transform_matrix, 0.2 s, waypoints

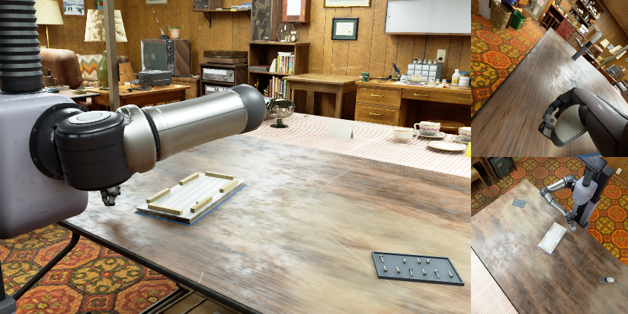R 309 164 20, -14 4 -99, 33 95 0, 0, tips 15 33 90, 16 44 91, 6 36 59, -8 34 53. Base. Camera -302 -706 438, 76 59 -27, 62 -79 1
matrix: -0.935 0.327 -0.136 0.309 0.324 0.945 0.043 0.164 0.143 -0.004 -0.990 0.020; gripper: 0.000; thumb: 0.015 0.033 0.090; index: 0.016 0.044 0.091; middle: 0.006 0.036 0.059; ring: -0.008 0.034 0.053
base: 0.000 0.000 0.000

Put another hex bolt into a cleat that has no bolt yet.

matrix: -0.917 0.326 -0.230 0.305 0.317 0.945 0.079 0.166 0.243 -0.001 -0.970 0.000; thumb: 0.015 0.034 0.089; index: 0.016 0.044 0.092; middle: 0.006 0.036 0.061
